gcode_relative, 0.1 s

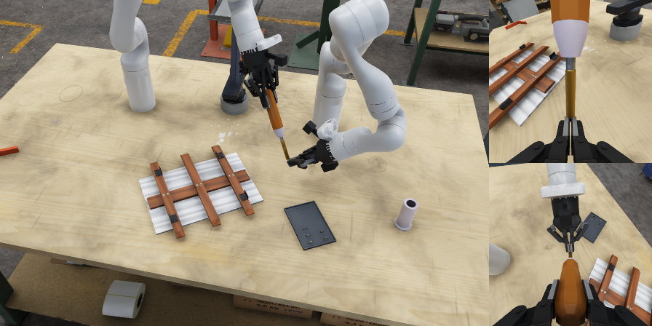R 238 158 241, 33 39 -86, 89 -43 14, 30. L 310 258 79, -15 -74 -65, -92 35 -19, 2. Camera 1254 307 1014, -69 -15 -71, -21 98 0

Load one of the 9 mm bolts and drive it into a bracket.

T1 G91 G1 X-0.6 Y-0.1 Z0.6 A0.0 B0.0 C0.0 S0.0
T2 G91 G1 X0.0 Y0.0 Z0.0 A0.0 B0.0 C0.0 S0.0
